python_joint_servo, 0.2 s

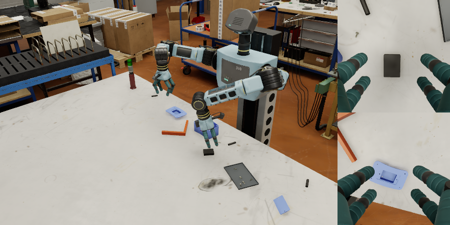R joints 105 58 -86 110 -77 102 -57, 434 -235 190, 0 0 -100, 34 -94 0, 50, tips 19 -33 131, 19 33 131, -19 33 131, -19 -33 131. L joints 118 27 -128 90 -60 83 103, 464 170 87, -21 15 -97, 59 81 0, 70, tips 19 43 131, 19 -43 132, -19 -43 131, -19 43 131. Torso joints 569. Base. Camera 1293 983 929, -50 -70 -51, -79 61 -6
right.servo_j([1.826, 1.019, -1.509, 1.920, -1.348, 1.787, -0.990])
right.gripper.move(0.050)
right.move_thumb(0.019, -0.033, 0.131)
right.move_index(0.019, 0.033, 0.131)
right.move_middle(-0.019, 0.033, 0.131)
right.move_ring(-0.019, -0.033, 0.131)
left.servo_j([2.065, 0.471, -2.228, 1.579, -1.043, 1.440, 1.796])
left.gripper.move(0.070)
left.move_thumb(0.019, 0.043, 0.131)
left.move_index(0.019, -0.043, 0.132)
left.move_middle(-0.019, -0.043, 0.131)
left.move_ring(-0.019, 0.043, 0.131)
torso.move(0.569)
base.move(0.000, 0.000, 0.000)

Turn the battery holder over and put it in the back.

right.move_index(0.019, 0.034, 0.131)
left.servo_j([2.070, 0.510, -2.234, 1.646, -1.091, 1.347, 1.829])
left.gripper.move(0.063)
left.move_thumb(0.019, 0.041, 0.131)
left.move_index(0.019, -0.041, 0.132)
left.move_middle(-0.019, -0.041, 0.131)
left.move_ring(-0.019, 0.040, 0.131)
